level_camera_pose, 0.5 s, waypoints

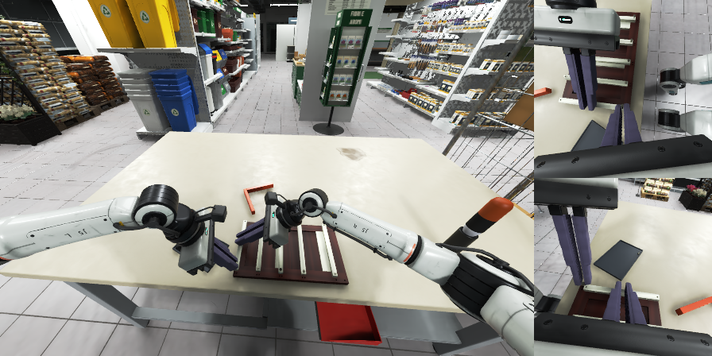R -80 483 318, -75 66 5, 6 0 100, 9. L -93 470 236, 38 92 7, 20 0 -98, 6. Base. Head 4 38. Camera 521, 0 61 79, 100 0 0
R480621329425566505506500600009 L477618309538592507520500402006 B500500500 E500500

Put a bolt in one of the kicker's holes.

R480621329426567505506500600009 L477618309538592507520500402000
